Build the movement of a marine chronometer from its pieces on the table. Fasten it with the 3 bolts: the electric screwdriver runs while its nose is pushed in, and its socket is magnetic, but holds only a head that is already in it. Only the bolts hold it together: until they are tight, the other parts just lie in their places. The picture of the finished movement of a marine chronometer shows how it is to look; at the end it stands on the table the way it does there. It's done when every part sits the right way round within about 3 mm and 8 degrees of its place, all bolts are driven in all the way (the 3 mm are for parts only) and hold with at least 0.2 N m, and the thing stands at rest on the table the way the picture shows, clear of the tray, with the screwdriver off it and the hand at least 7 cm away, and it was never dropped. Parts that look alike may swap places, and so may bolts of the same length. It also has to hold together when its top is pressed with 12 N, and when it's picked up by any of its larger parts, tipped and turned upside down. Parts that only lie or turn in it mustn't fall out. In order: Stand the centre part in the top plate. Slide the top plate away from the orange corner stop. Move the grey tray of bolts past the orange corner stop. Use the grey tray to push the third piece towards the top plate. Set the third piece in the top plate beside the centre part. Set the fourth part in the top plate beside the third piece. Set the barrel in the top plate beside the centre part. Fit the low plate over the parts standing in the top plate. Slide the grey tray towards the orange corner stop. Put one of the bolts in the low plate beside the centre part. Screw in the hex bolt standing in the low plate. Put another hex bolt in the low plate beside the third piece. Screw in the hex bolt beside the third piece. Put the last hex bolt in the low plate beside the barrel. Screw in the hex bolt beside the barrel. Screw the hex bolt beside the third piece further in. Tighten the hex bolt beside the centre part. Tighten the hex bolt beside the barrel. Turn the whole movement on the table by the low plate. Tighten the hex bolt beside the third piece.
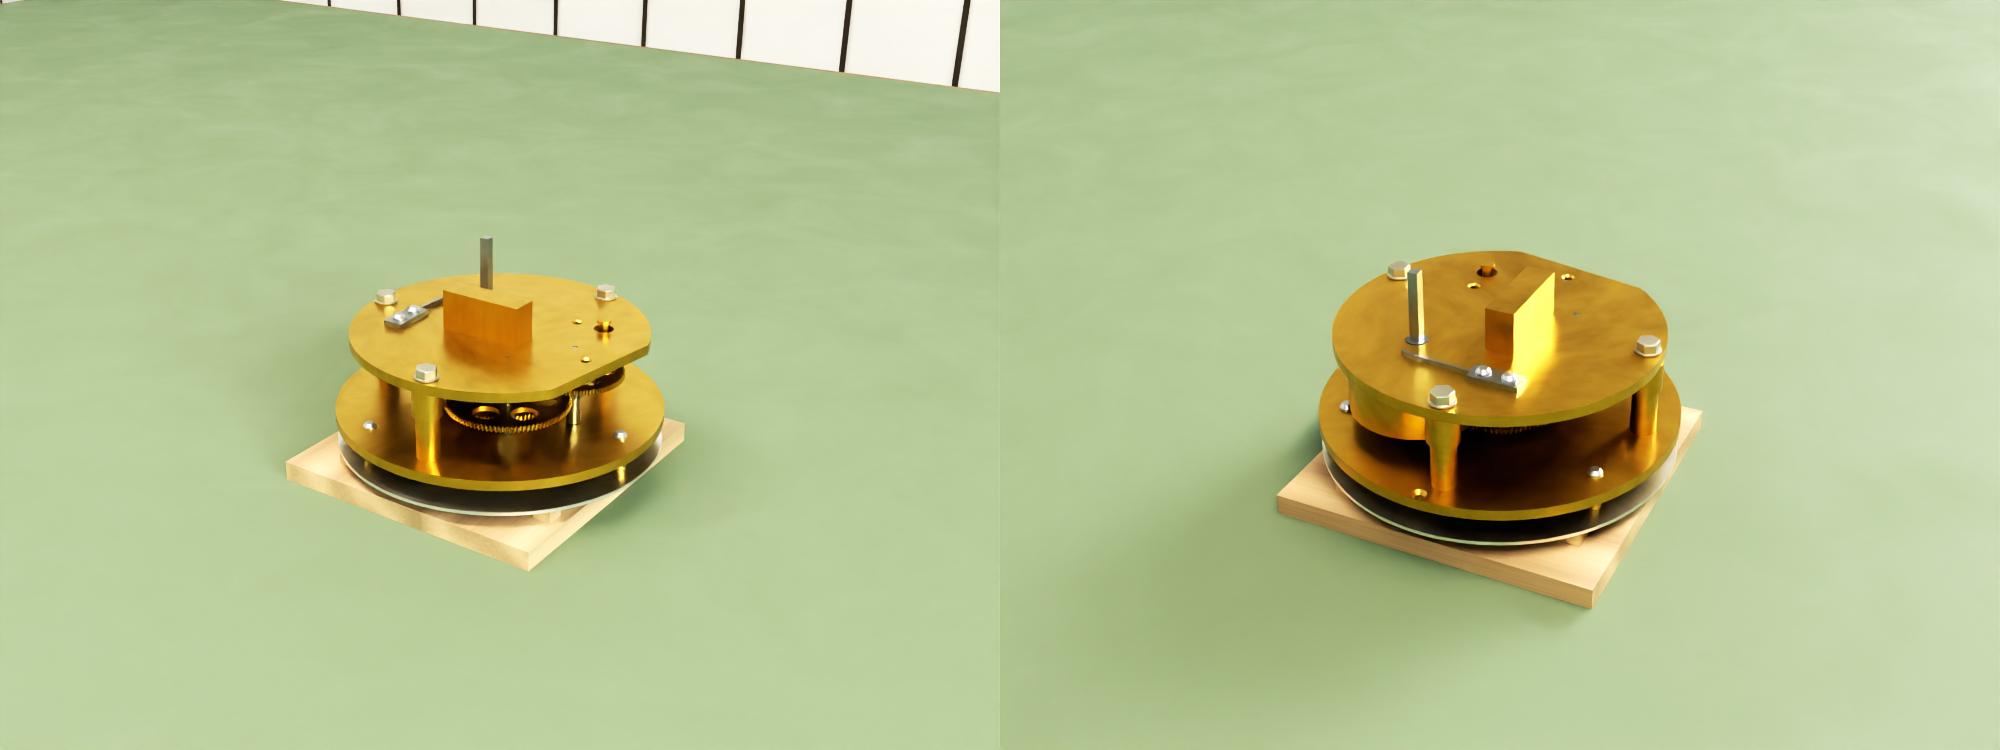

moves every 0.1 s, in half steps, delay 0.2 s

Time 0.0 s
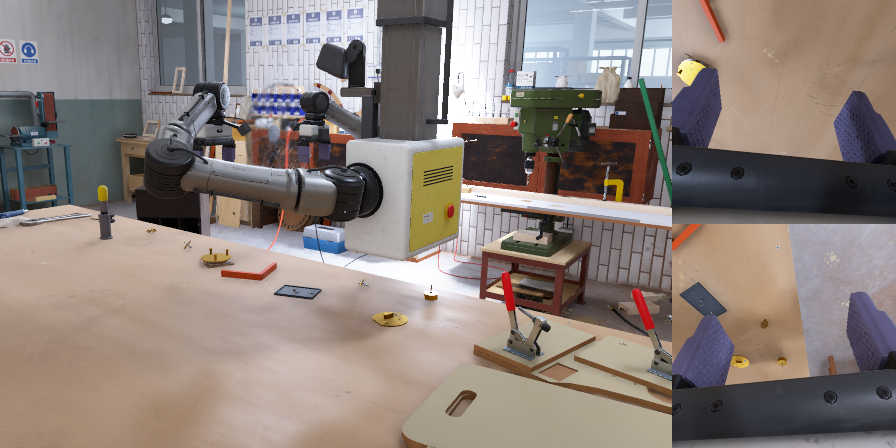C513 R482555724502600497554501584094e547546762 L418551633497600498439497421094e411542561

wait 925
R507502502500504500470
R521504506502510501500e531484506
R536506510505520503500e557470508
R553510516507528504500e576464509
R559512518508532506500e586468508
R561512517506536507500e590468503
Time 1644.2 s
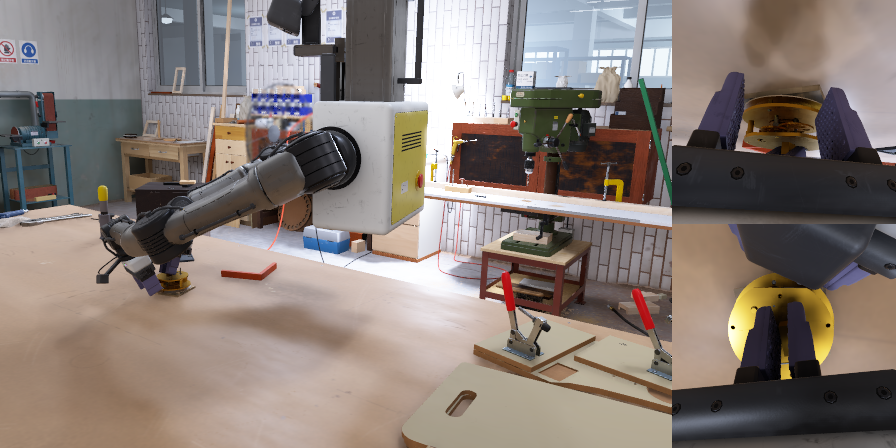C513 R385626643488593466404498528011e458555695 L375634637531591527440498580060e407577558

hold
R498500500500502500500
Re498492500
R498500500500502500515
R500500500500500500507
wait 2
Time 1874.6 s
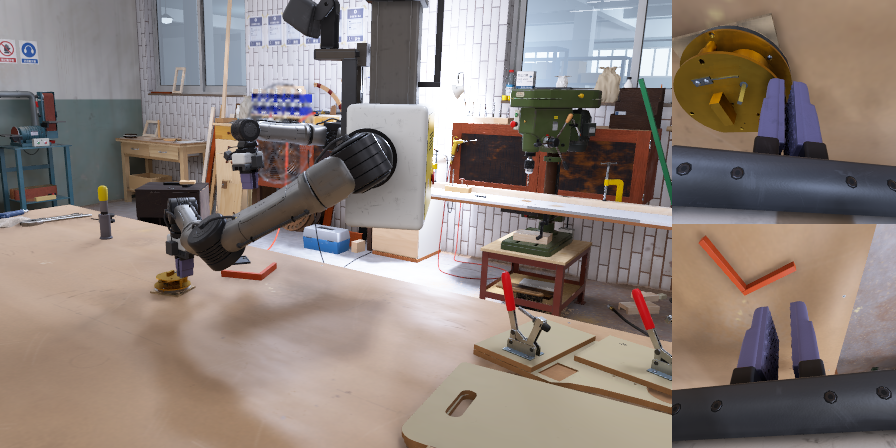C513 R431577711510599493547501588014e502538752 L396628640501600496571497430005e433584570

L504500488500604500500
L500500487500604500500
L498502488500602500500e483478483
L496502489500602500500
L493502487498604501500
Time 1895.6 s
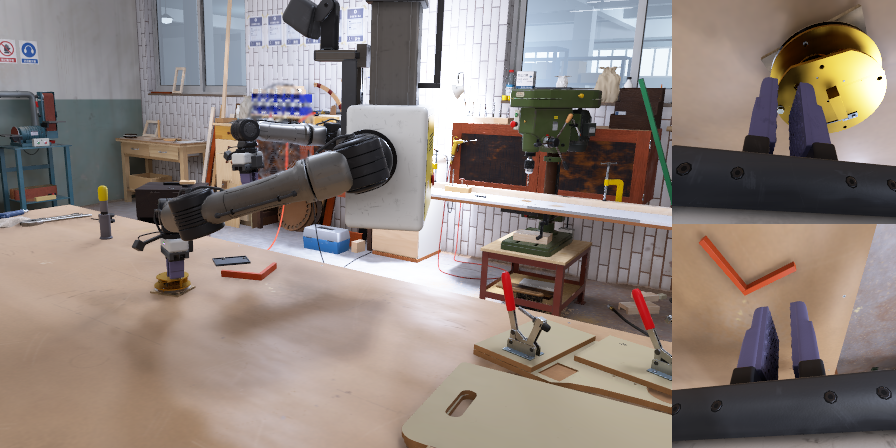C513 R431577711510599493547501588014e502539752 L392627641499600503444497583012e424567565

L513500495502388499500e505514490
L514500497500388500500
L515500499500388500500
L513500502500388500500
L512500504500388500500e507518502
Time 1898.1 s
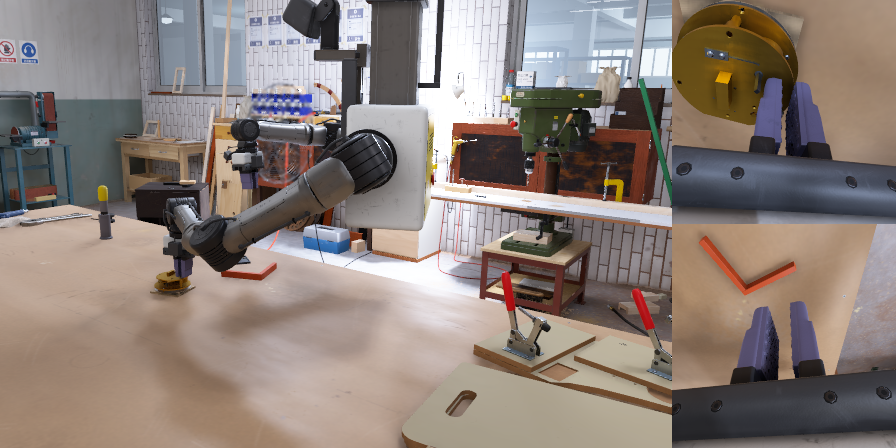C513 R431577711510599493547501588014e502539752 L397628641502600497594497466008e434585572

L500500500500500500507
L502500499500514500500
L504500499500538500500
L507500495500566500500e488486485
L509500490500592500500
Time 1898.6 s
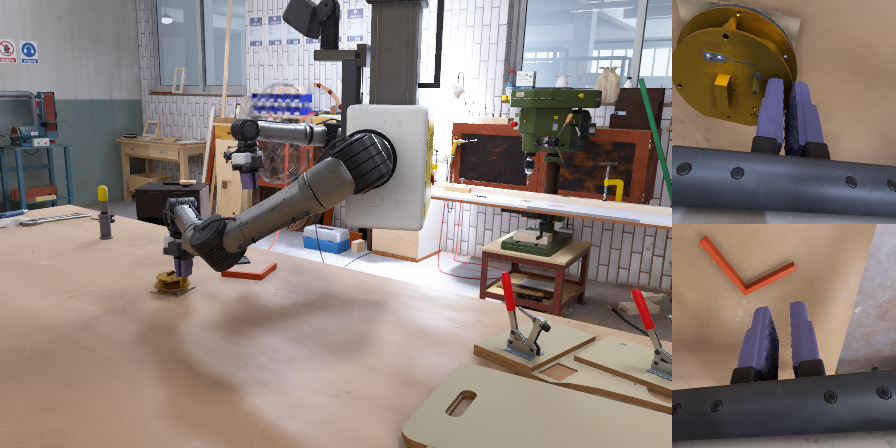C513 R431577711510599493547501588014e502539752 L397628641502600497593497462007e434585571

L509500488500606500500
L506500487500610500500
L504500488500612500500
L502500487499612498500e484476480
L499498485499612498500
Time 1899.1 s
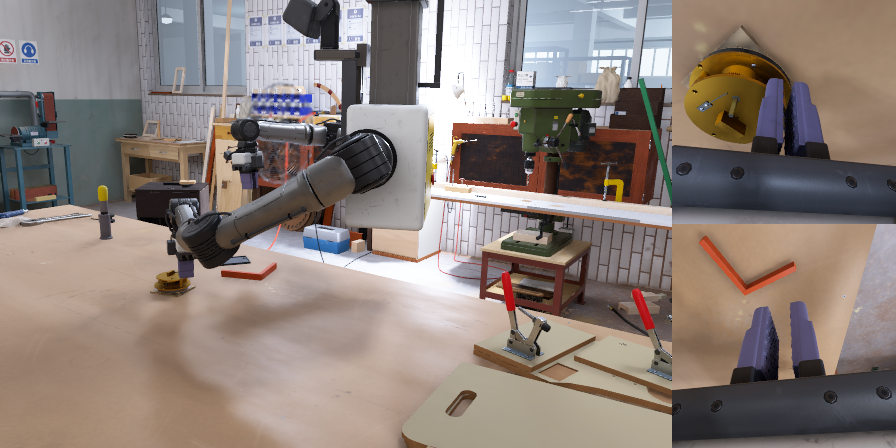C513 R431577711510599493547501588014e502539752 L396628638498600497526497403006e431582566

L497500486500612500500
L493500487500612500500
L490500489500612500500
L488500491500612500500e487474494
L487500494500612500500
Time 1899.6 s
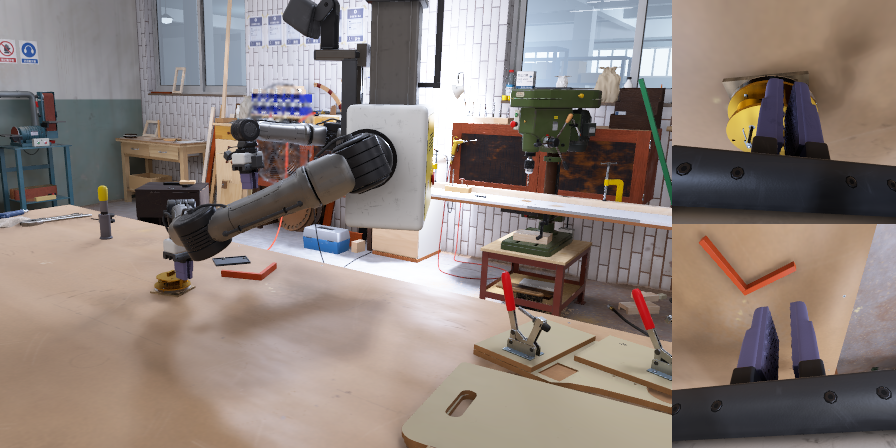C513 R431577711510599493547501588014e502539752 L394628637497600499430497428006e427577562

L486500496500614500500
L487500500500614500500
L486500503501612502500
L487500505501612502500
L488498508500612500500e495478515
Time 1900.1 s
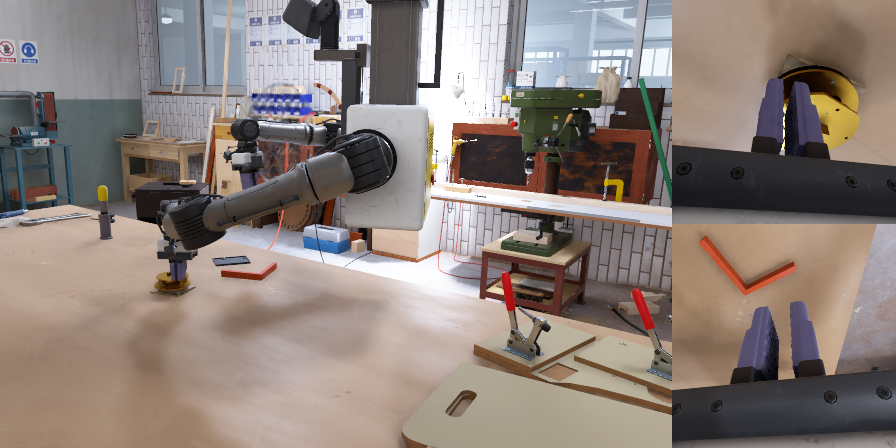C513 R431577711510599493547501588014e502539752 L392628639498600502401497513006e425571562

L489498510500612500500
L491500512500598500500
L494500508501576502514
L498500505501548502503
L499500503
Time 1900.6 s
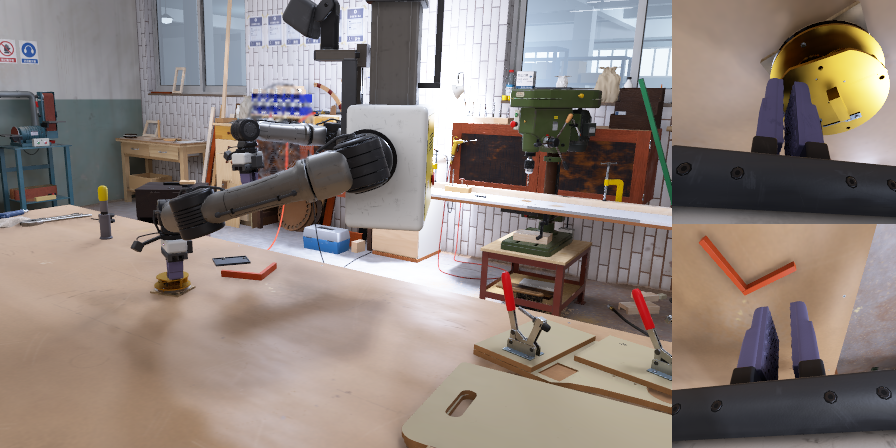C513 R431577711510599493547501588014e502539752 L392628641501600503463498593006e424567566

L498498501
L500494500
L500494500500500500508
hold
hold
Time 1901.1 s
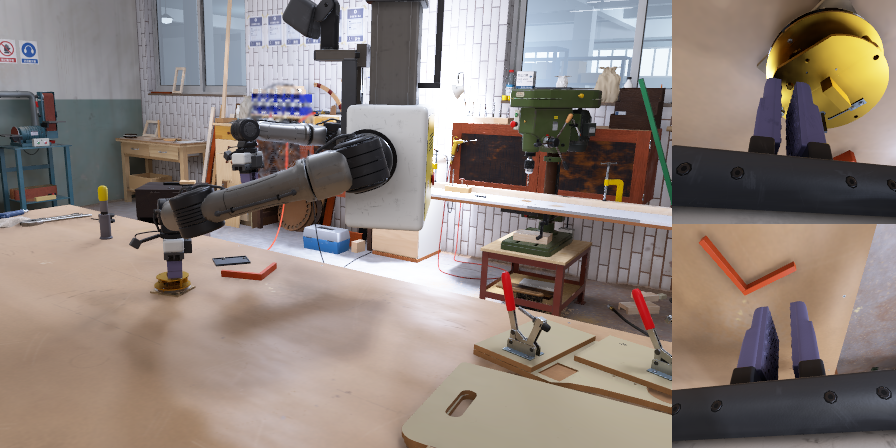C513 R431577711510599493547501588014e502539752 L392628642500600503476497597009e424566566

hold
hold
hold
hold
hold
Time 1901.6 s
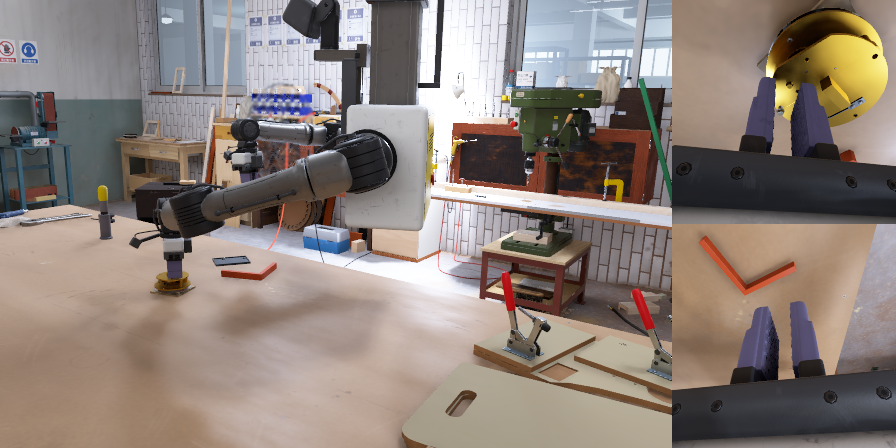C513 R431577711510599493547501588014e502539752 L392627642500600503477497597017e424566566

hold
hold
hold
hold
hold
hold
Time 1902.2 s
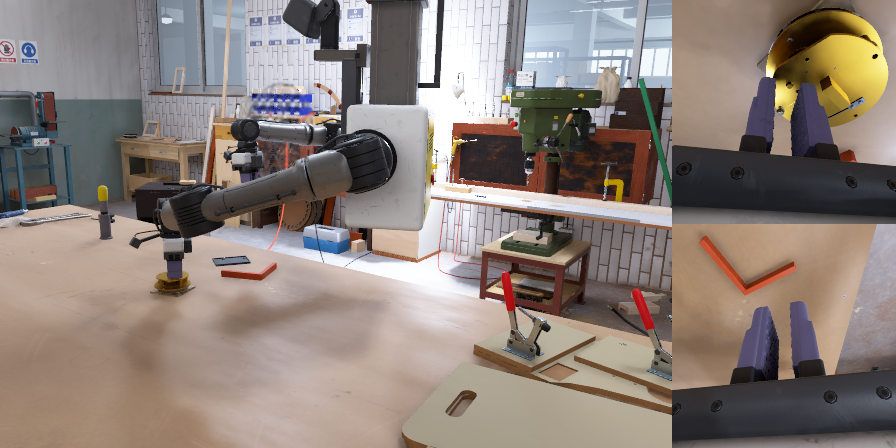C513 R431577711510599493547501588014e502539752 L392627642500600503477497597017e424566566

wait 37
L500500500500490500497
L502498495500468500500
L506498492500442500500e498502488
L507500489500416500497
L509500490500398500500
L510502492500390500500
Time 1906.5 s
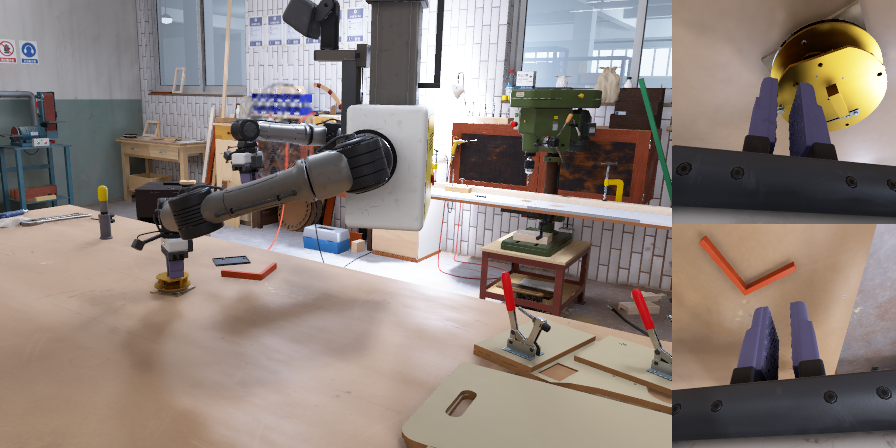C513 R431577711510599493547501588014e502539752 L392627641499600503448497586011e424567565

L513502495502390499500e504512488
L513502495500390500500
L512500498500388500500
L513502502500388500503
L513500506500390500500
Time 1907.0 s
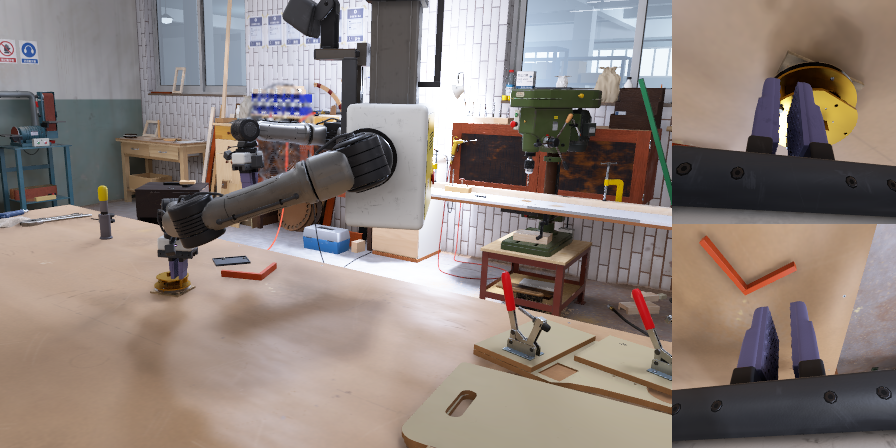C513 R431577711510599493547502588014e502538752 L392627638496600501400496503011e425570561

L512500509500390500500e506516504
L510500509500390500500
L508498510500390500497
L507500513500390500500
L503500516500390500500
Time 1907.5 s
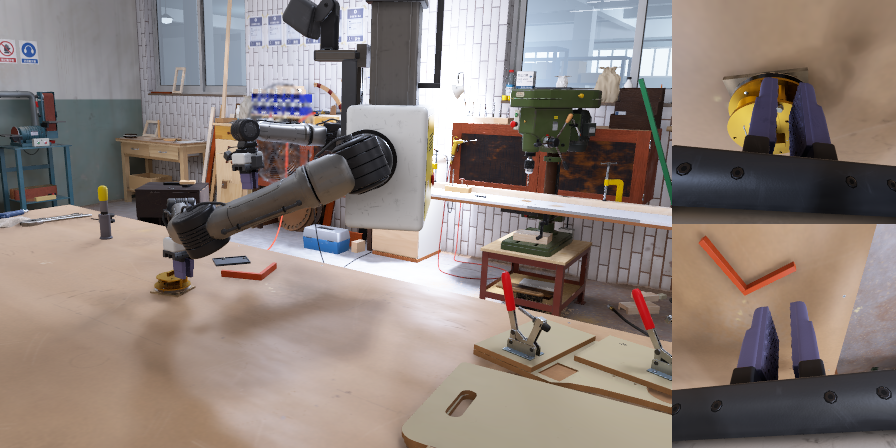C513 R431577711510599493547501588014e502539752 L394627637496600498445496417014e427575562

L501500515500390500500e510516518
L498500513500390500500
L495500510500390500500
L493500511500390500500
L493500509501400502500e512510517
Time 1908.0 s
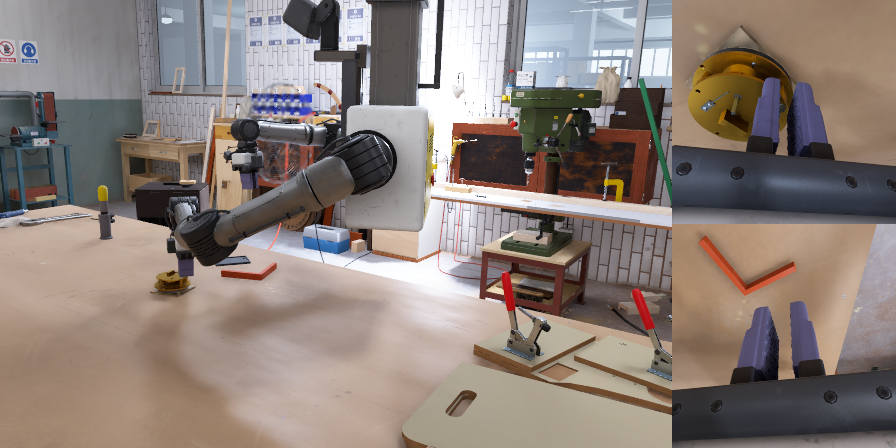C513 R431577711510599493547501588014e502539752 L396627639500600496541496409011e430581567

L493500505501422502500
L492500503500448500503
L496504501500476500500
hold
L502504499
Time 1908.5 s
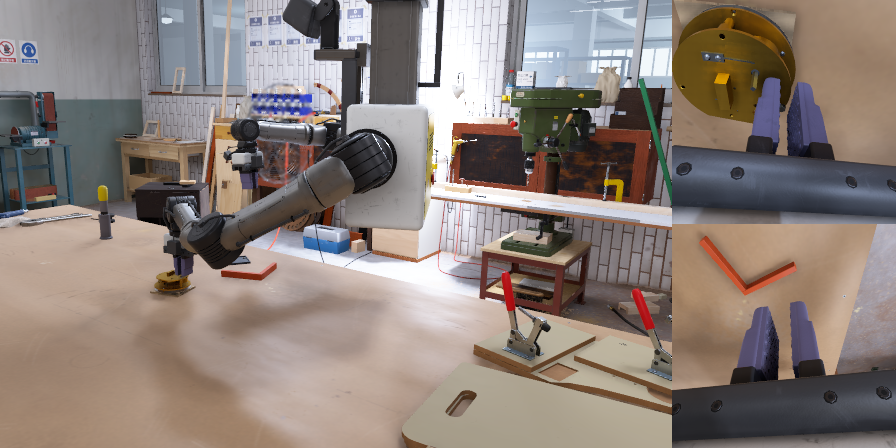C513 R431577711510599493547501588014e502538752 L396627641502600497591497458011e433584571

L500504500500500500497
hold
hold
hold
L502500499500502500497
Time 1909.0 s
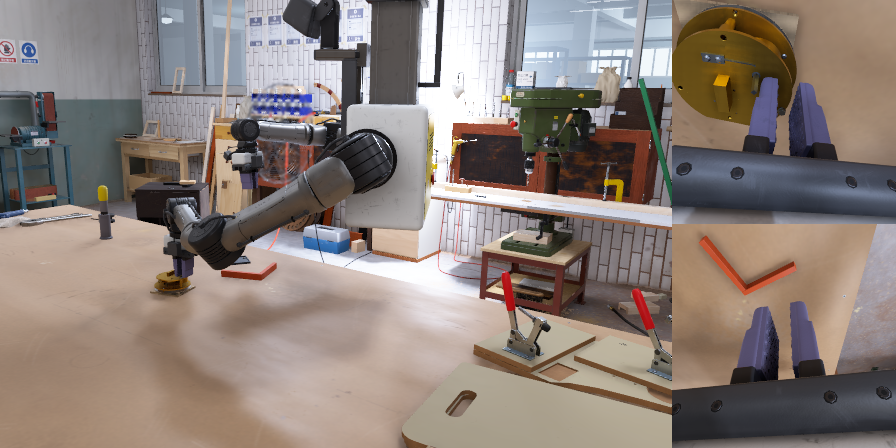C513 R431577711510599493547501588014e502539752 L397628641502600497591497459014e433584571

hold
L500500500500500500497
hold
L500500500500510500500
L504502499500532500507
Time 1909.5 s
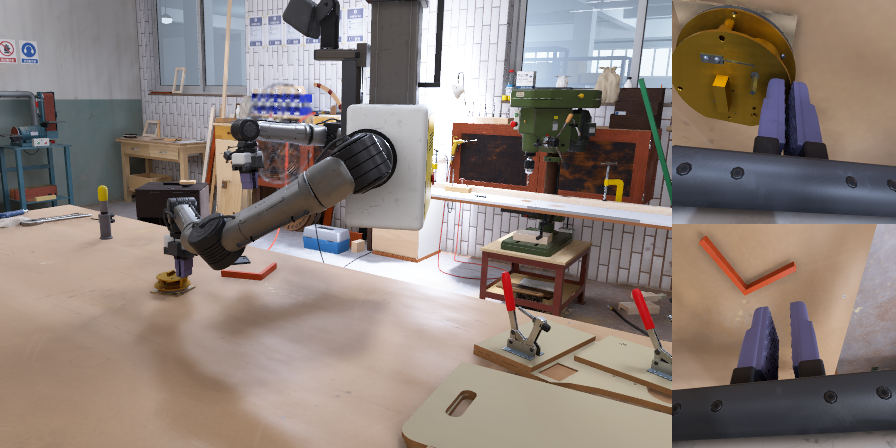C513 R431577711510599493547501588014e502538752 L397628641502600497591497459005e433584571

L507502495500558500500
L508502493500586500500
L509502490500604500500e484482478
L507502489500608500500
L504502488499610498500
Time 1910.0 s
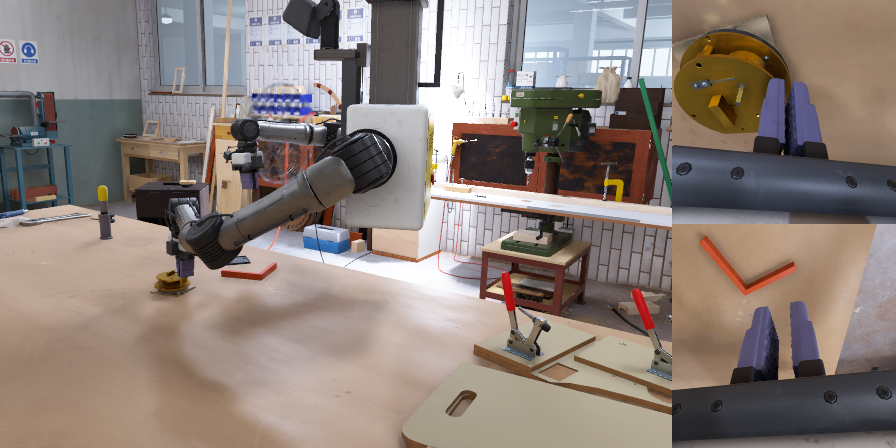C513 R431577711510599493547501588014e502538752 L397628639500600496560497420005e432583569

L502502487499610498500
L499502485500610500500
L495502487500610500500e486476484
L493502487498610501500
L492502488498610501500
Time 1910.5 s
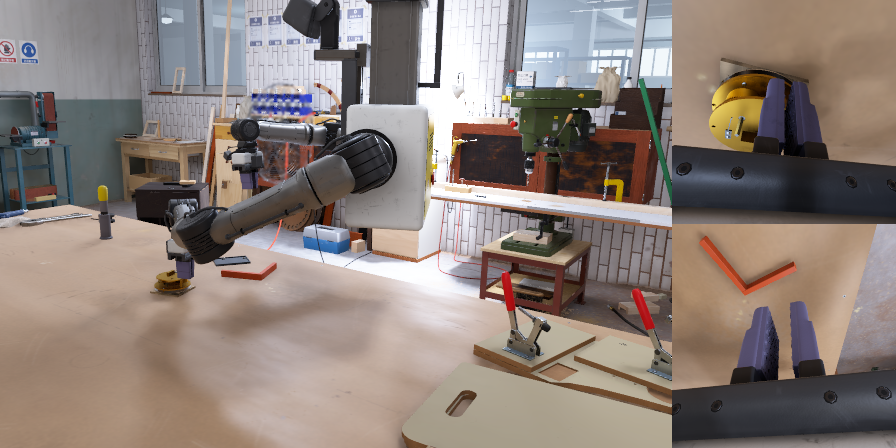C513 R431577711510599493547501588014e502539752 L395628638497600498474497404005e429579563

L490500491500610500500
L487500494500610500500
L487500498500610500500
L487500500500610500500e492476507
L487500505500610500500
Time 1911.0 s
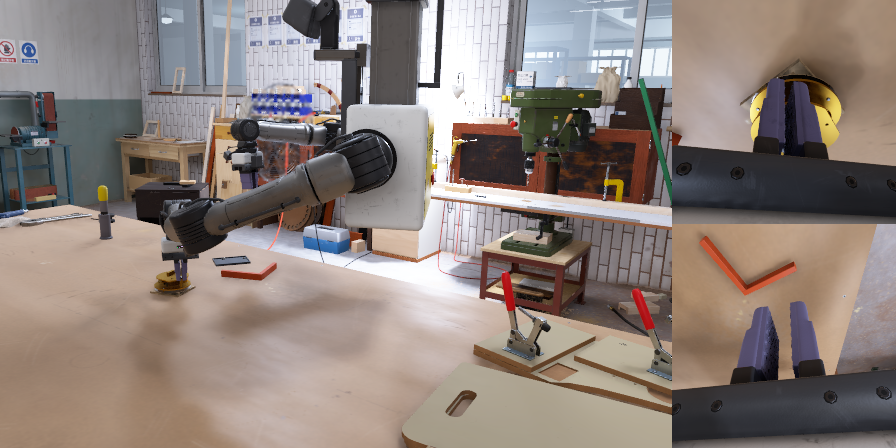C513 R431577711510599493547501588014e502539752 L393628638496600501404497471005e426573561

L487500507501610502500
L490502508501610502500
L491502512501612502500
L493502511500600500500
L497502510500580500500e496486514
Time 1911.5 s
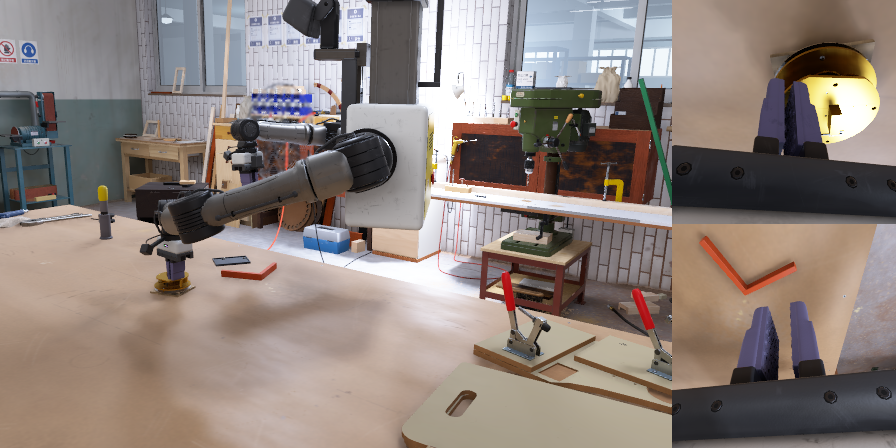C513 R431577711510599493547501588014e502538752 L391628640499600503432497573005e424568563

L498500507500552500515
L501500504500524500505
L503498501
L503496501
L497494499
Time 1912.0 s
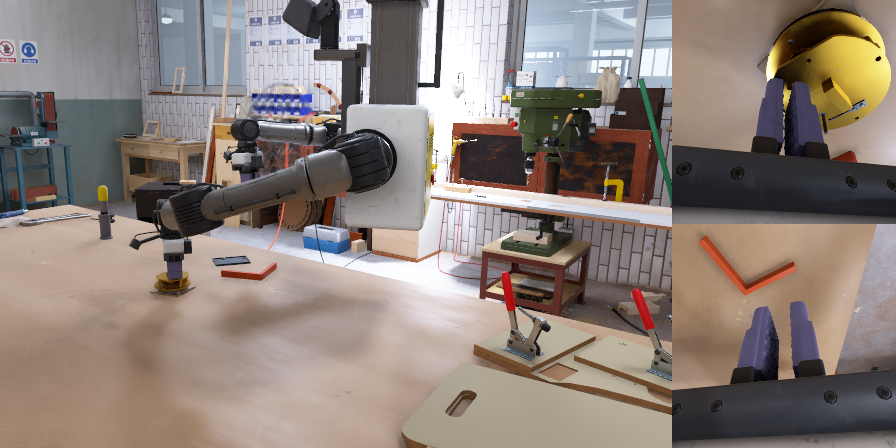C513 R431577711510599493547501588014e502539752 L392628641501600503477497597006e424566566

L497496499500500500497
hold
hold
hold
hold
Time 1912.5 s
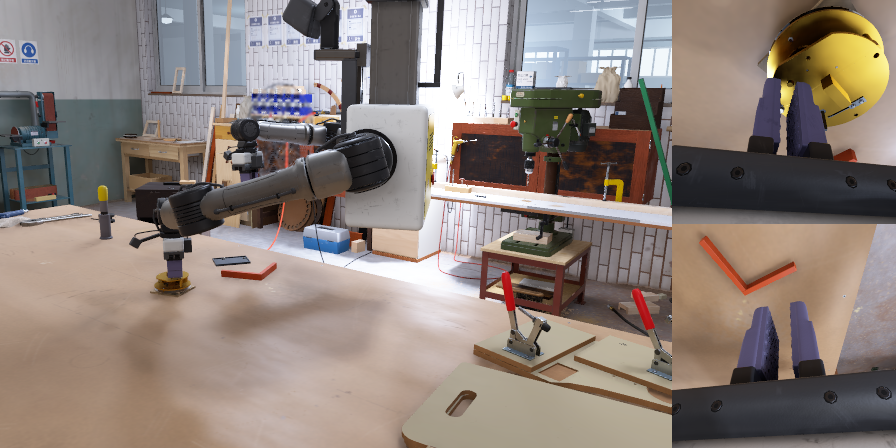C513 R431577711510599493547501588014e502539752 L392627641501600503477497597011e424565566

hold
hold
hold
hold
hold
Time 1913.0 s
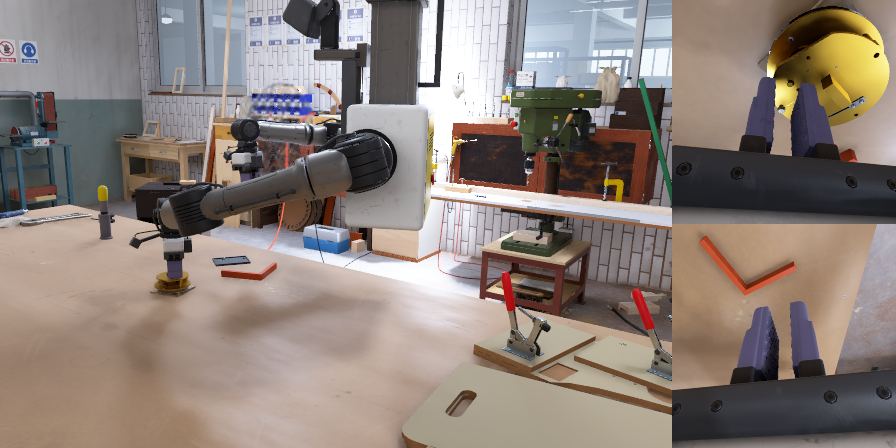C513 R431577711510599493547501588014e502539752 L392627641501600503477497597017e424565566

hold
hold
hold
hold
hold
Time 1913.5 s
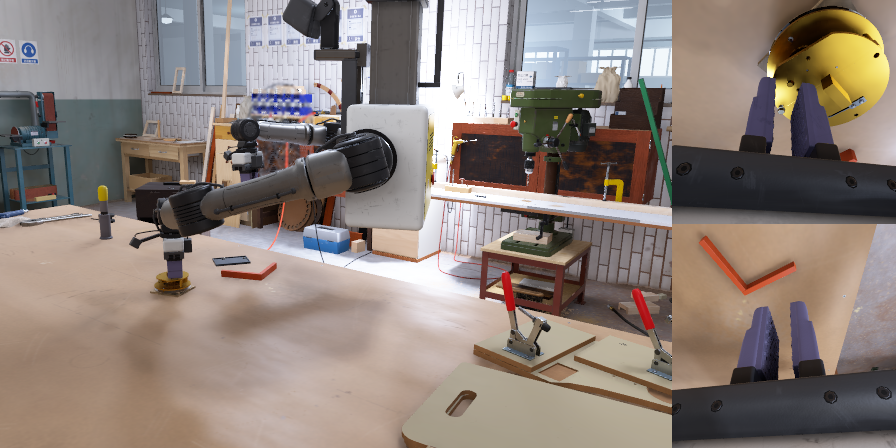C513 R431577711510599493547501588014e502539752 L392627641501600503477497597017e424565566

hold
hold
hold
hold
hold
